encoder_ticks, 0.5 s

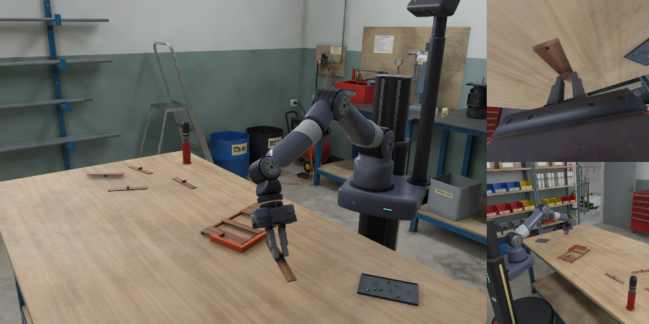R joints 15 65 45 34 59 100, 740 -75 94, 35 40 -85, -75 66 0, 17. Torso joints 455. Base. Camera 1669 334 660, -83 -47 -30, -49 87 0
2221,2789,2565,2433,2714,3191,17,455,0,0,2048

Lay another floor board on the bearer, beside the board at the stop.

2349,2801,2547,2443,2896,2975,12,455,0,0,2048
